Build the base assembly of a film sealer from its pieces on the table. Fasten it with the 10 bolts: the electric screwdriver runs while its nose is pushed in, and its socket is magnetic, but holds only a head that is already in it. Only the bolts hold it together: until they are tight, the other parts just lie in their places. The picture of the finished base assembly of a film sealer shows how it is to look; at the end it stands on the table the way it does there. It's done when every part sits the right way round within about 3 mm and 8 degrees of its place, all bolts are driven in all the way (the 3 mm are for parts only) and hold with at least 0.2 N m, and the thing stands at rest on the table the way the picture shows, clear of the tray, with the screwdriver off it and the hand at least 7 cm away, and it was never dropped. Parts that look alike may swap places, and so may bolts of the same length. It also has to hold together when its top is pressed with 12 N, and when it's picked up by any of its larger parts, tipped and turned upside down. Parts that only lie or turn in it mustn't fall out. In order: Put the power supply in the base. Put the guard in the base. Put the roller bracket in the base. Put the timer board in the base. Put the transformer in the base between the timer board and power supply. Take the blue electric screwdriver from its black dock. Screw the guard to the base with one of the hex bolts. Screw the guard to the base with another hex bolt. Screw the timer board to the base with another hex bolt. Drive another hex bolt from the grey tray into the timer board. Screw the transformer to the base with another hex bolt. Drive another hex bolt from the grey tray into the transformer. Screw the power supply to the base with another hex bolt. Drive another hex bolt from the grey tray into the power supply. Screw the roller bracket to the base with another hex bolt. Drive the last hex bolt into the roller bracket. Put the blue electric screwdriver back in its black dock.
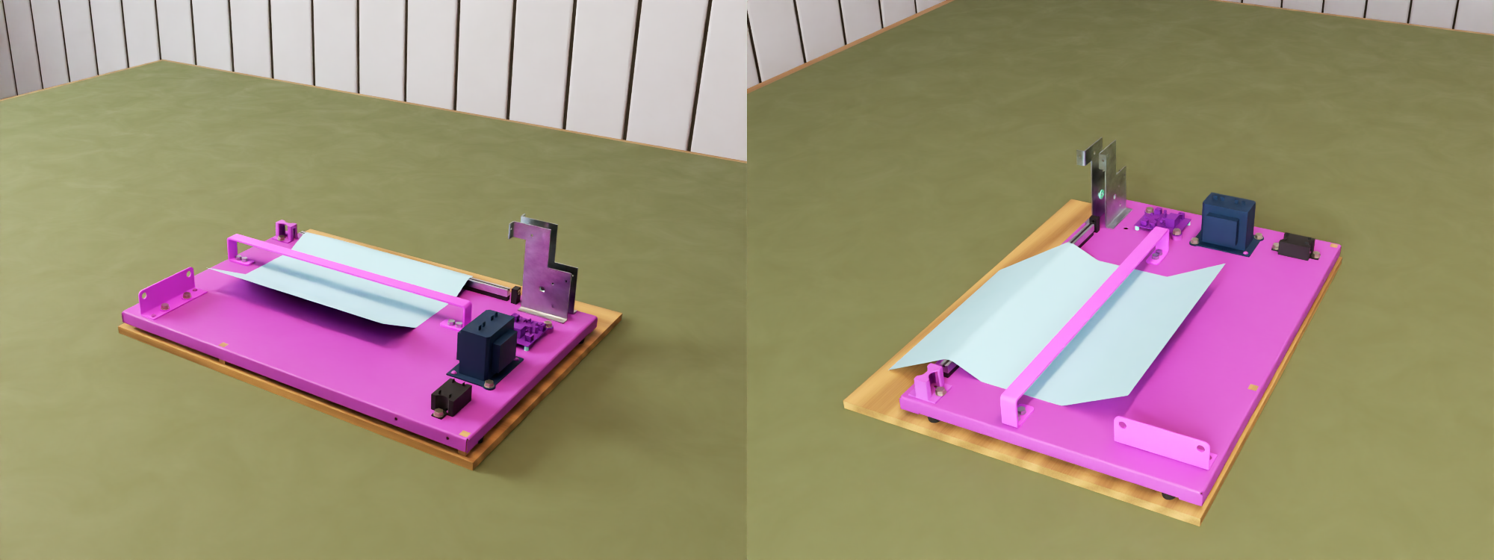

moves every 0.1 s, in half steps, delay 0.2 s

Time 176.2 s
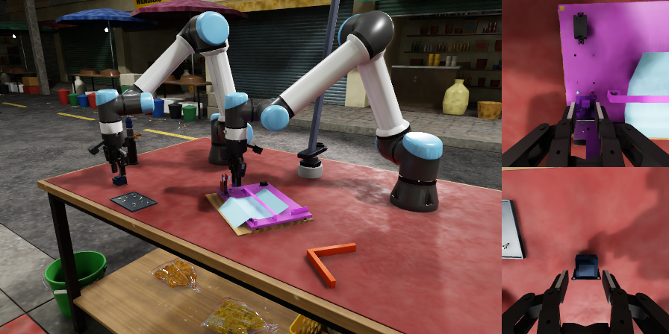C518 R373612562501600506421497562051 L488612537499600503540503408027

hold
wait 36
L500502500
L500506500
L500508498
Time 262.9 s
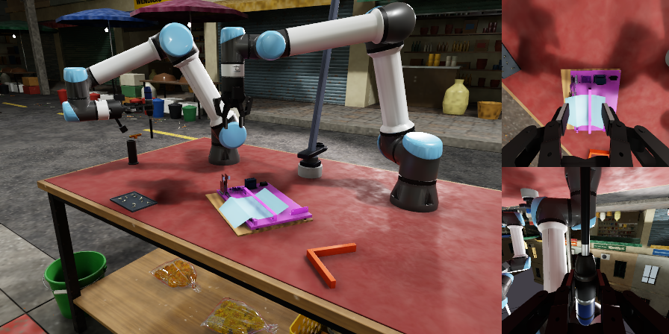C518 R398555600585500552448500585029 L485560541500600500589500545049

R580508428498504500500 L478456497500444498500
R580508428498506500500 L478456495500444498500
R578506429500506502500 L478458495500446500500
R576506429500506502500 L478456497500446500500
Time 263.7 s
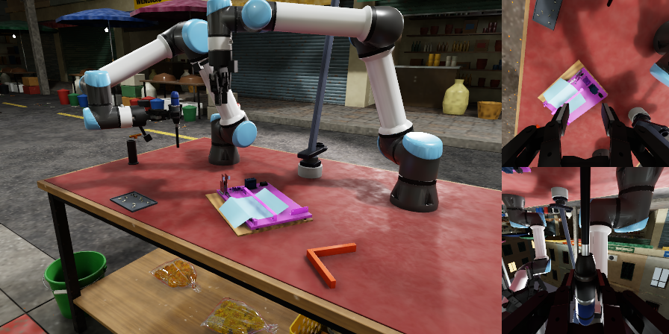C518 R432556568588500547453500588029 L475540539500600500524500597049

R579502432500506500500 L474456499500444500500
R577506431500506500500 L472460498500444500500
R575504433500506500500 L470468496500450500500
R564500442 L474484495502466500500
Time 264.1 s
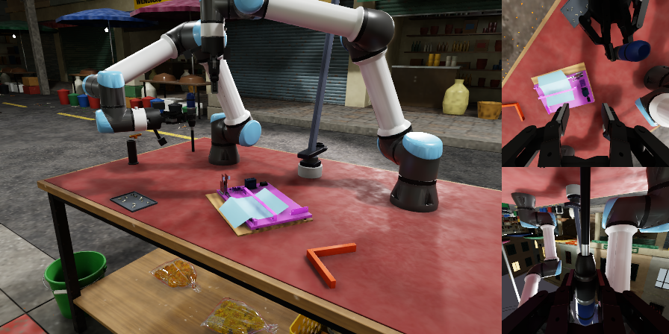C518 R450556553589500545455500589029 L470531539500600500480500598049

R553496452500504498500 L480500495502480498500
R537496466 L488506498
R523498479 L492506501500498500500
hold
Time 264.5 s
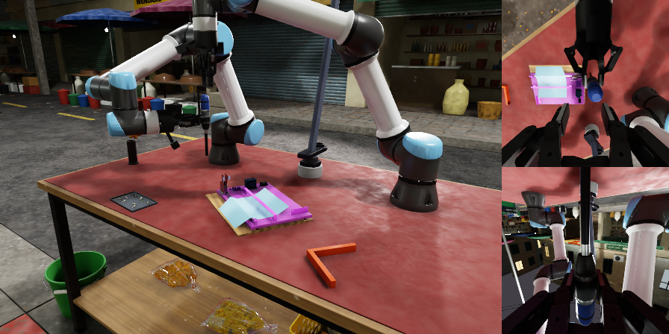C518 R463556541590500543457500590029 L465528538501600500458500591049

hold
R500500500 L500500500
hold
hold
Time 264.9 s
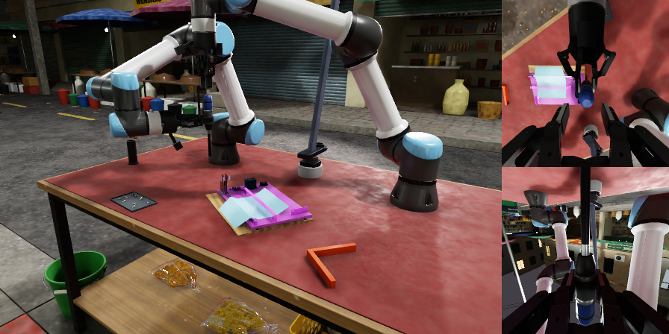C518 R465556539591500542458500591029 L464528538500600500458500591049

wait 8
L500502500
L502506500
L502514502
L501526504
L501538504
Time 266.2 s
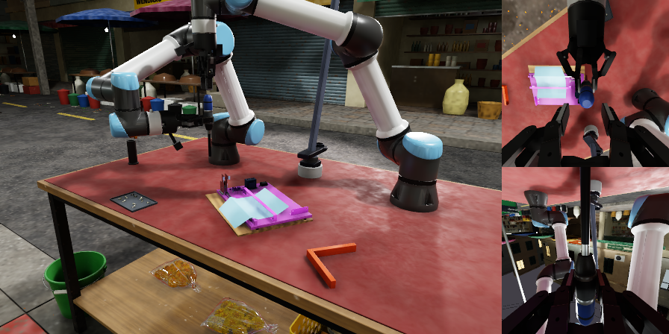C518 R465556539591500542458500591029 L464529538500600500458500591049

L503544504
L504544502
L502540502
L498534500
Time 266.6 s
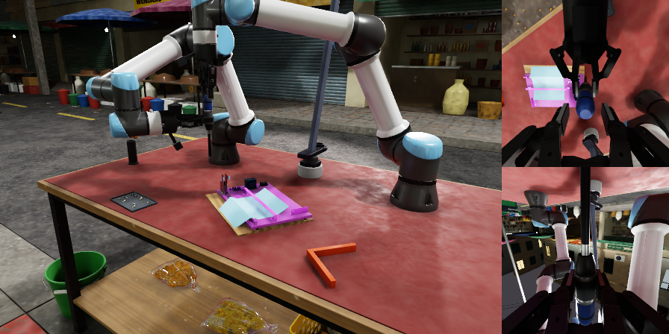C518 R465556539591500542458500591029 L465538539501600500458500591049

L498526498
L500518498
L500512500
L500506500
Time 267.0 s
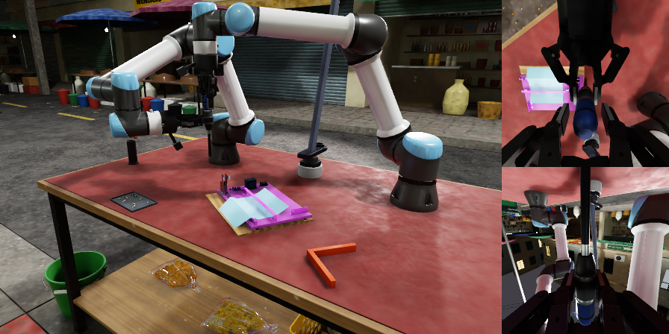C518 R465556539591500542458500591029 L465545539501600500458500591049

hold
hold
L500500500500500500460
L500500500500500500460
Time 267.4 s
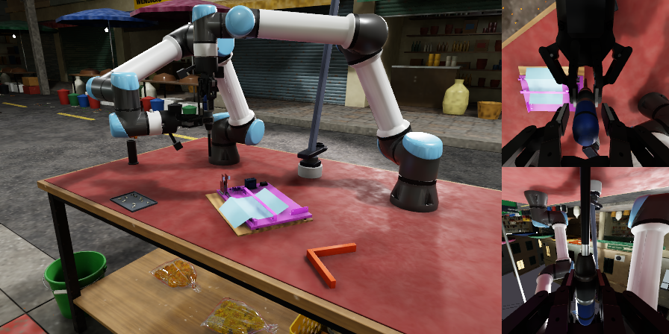C518 R465556539591500542458500591029 L465546539500600500458500591049

L500500500500500500464
hold
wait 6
R500500500500500500519
hold
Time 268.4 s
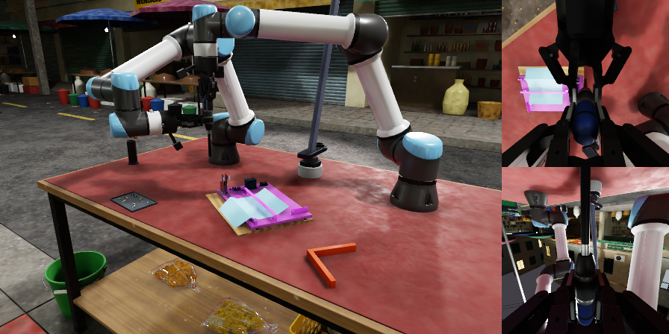C518 R465556539591500542458500591029 L465546539500600500458500591029

hold
hold
hold
hold
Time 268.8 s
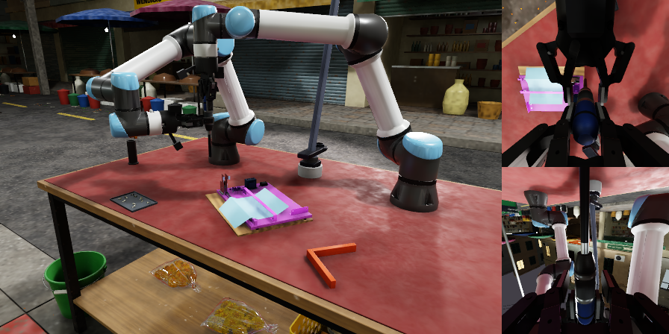C518 R465556539591500542458500591048 L465546539500600500458500591029

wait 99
L502498500
L506498503
R498500500 L511498505
R491500495 L521498509
R481500490 L529498508
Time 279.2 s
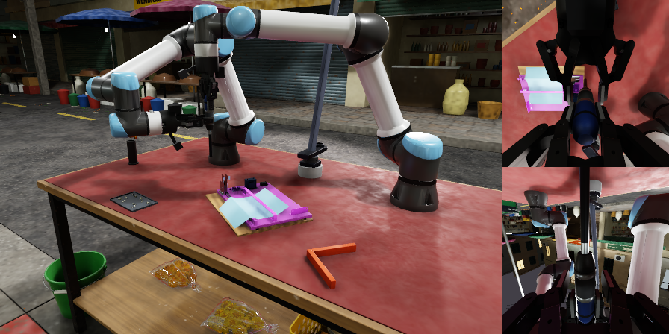C518 R465556539591500542458500591048 L466547539500600500458500591029

R466498484 L534500498
R452498480 L538498485
R443494474 L540498469
R435494471494498503500 L541498461
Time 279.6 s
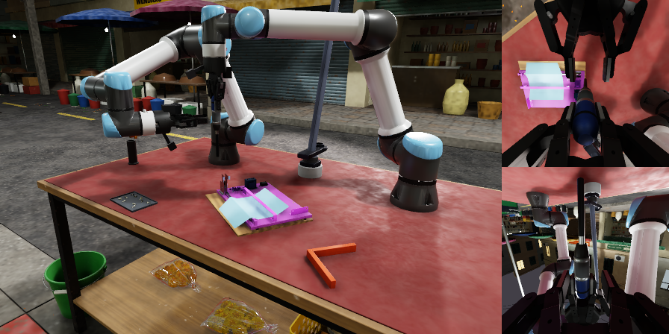C518 R459556536591500542458500591048 L472547540500600500458500591029

R431504471477496509500 L535498460
R433518475460494515500 L527496465
R438536478449490522500 L519498474
R442550480442486527500 L512498485
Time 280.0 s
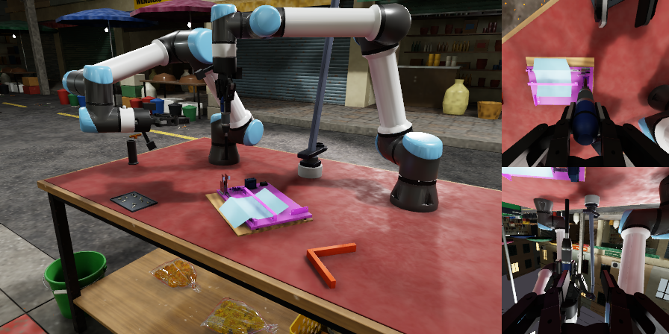C518 R444556530590510543456508589048 L481547531500600501458500591029

R450556483442484529500 L505500493
R453558488444482529460
R455562490443480533500 L500498500
R455566490445480535500
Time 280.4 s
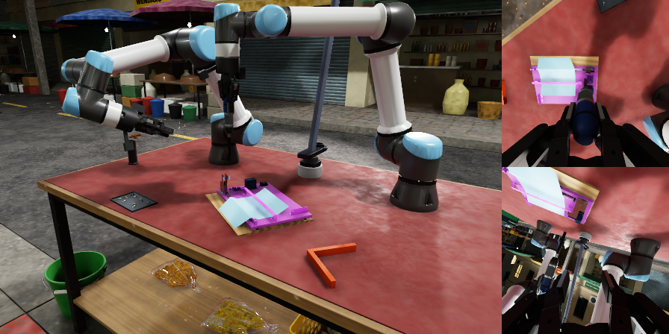C518 R432567526580544541443534575048 L483547528500600500458500591029

R455570486447480538500
R458572484449478538500
R461570487450476540500
R463568489452476542500
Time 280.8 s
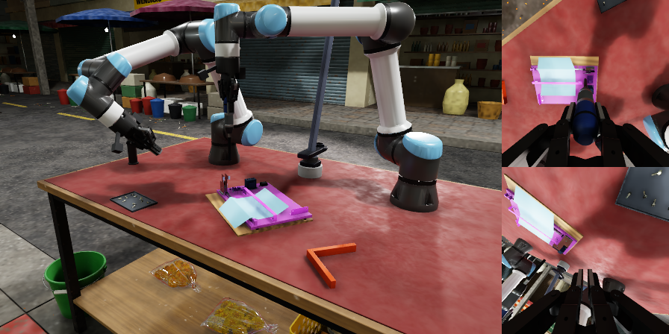C518 R422582523560575528424543549007 L483547529500600500458500591029

R465568491454478543500
R465570491456478545500
R469572492458476547500
R475568491462478546500
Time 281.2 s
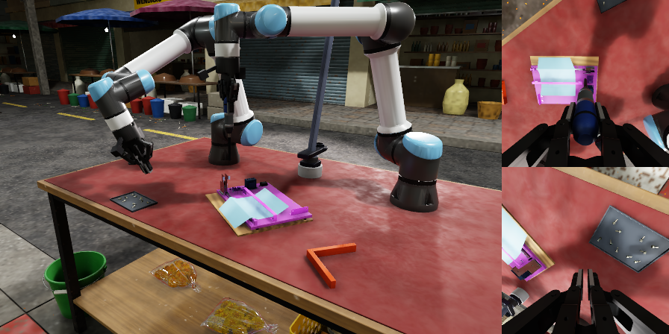C518 R414597521533594507407531521007 L483547529500600500458500591029

R481562491469484540500
R489550493478488531500
R497536496488494517500
R502522498
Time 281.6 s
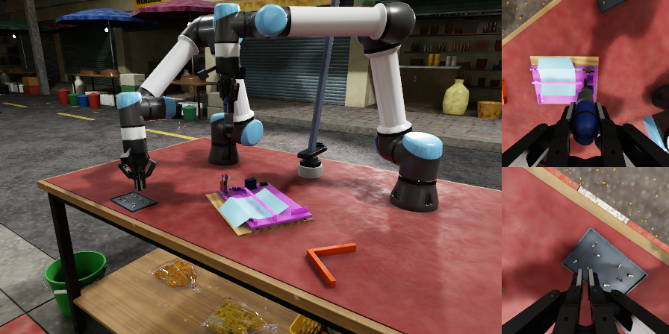C518 R408611519505599486400505503007 L483547529500600500458500591029

hold
R502502500
hold
hold
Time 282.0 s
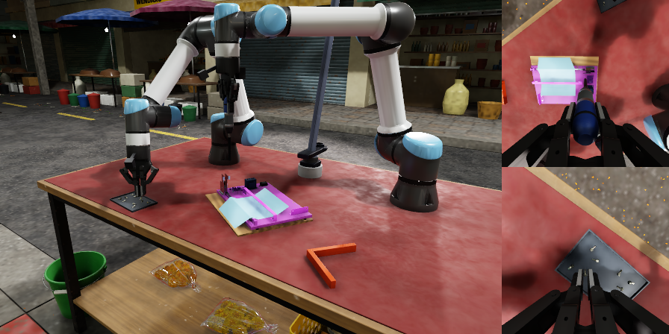C518 R408615518500599483400500501007 L483547529500600500458500591029

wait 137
R500502500
R498504498
R499508496
R501512496
R502514496
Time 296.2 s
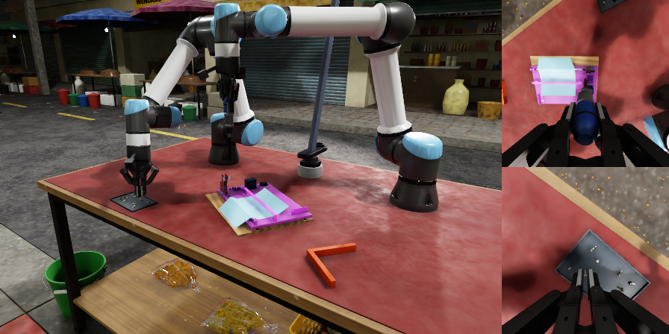C518 R408616518500599483400500501007 L483547529500600500458500591029

R501516496
R500514498
R500512498
R500508498
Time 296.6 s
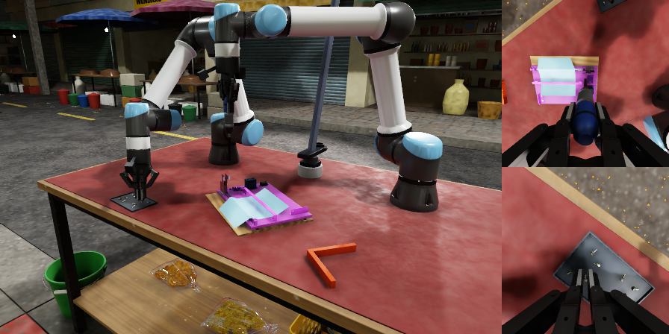C518 R408619517500599483400500501007 L483547529500600500458500591029

R500506500
R500504500
hold
hold
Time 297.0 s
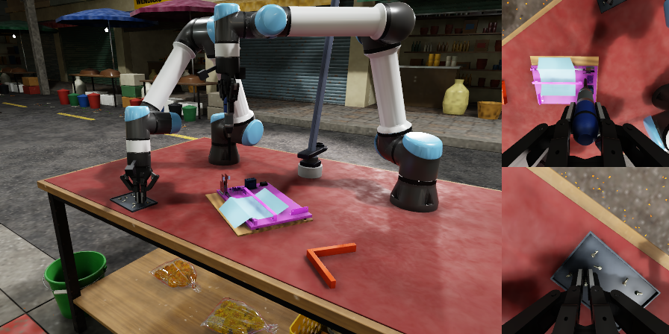C518 R408621517500599483400500501007 L483547529500600500458500591029

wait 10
R500502500500498500495
hold
hold
hold
hold
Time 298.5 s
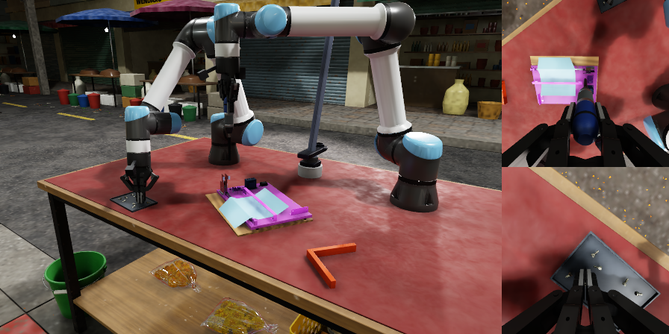C518 R408621517500599483400500500002 L483547529500600500458500591029

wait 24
R500498502 L498492498
R500492502 L495482493
R502480500500502500500 L482472480500498500500
R504468501502504496500 L468466464500494500500
R510460497508508487500 L453474446500492500500
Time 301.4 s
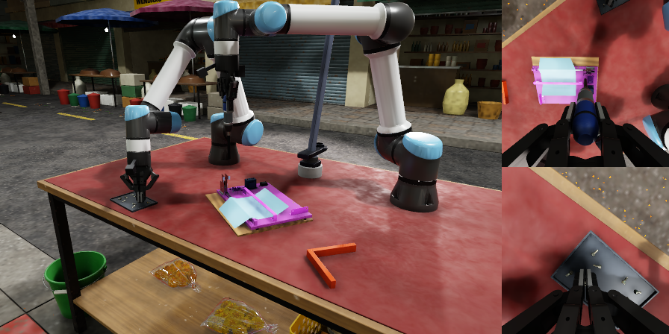C518 R408619517500599483400500500002 L482544527500600500458500591029

R519454490516516472500 L440486432500492500500
R530454484523522463500 L433500425500492500500
R539456481529526459500 L431512423500490500500
R545464476533528460500 L438524430500490502500
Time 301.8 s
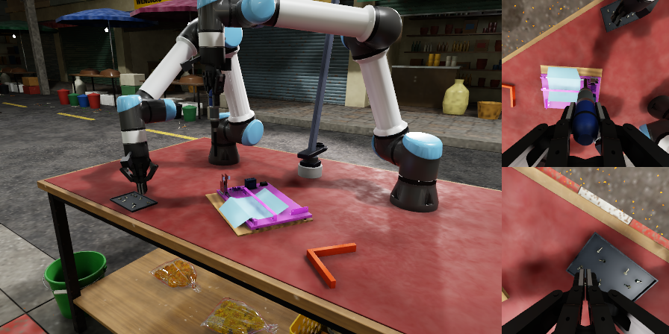C518 R411611516512599490401513510002 L471540515500600500453500588029

R548472472535528460500 L451534441500492502500
R550478468539530461500 L467532461
R552480470543530463500 L482528480498498502500
R556482471545528465500 L493516493498498502500
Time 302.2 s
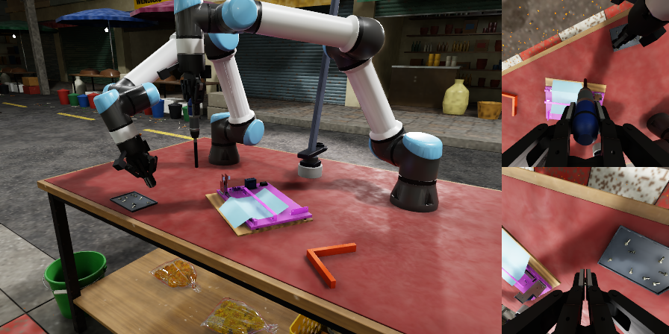C518 R421603510539592508413534536002 L458545501500600501447500585029

R558486471547528468500
R560492473550528470500 L500500502
R560494473552528472500
R560498475554526475500
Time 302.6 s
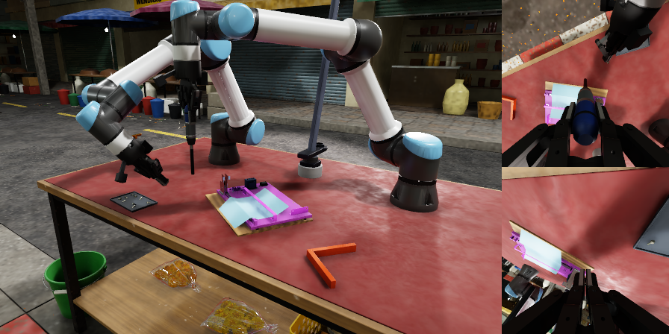C518 R434599504562574525433535565002 L457549499500600500446500584029

R561502478555524477500
R557506483553520481500
R548510488546518484500
R535512494530512490500
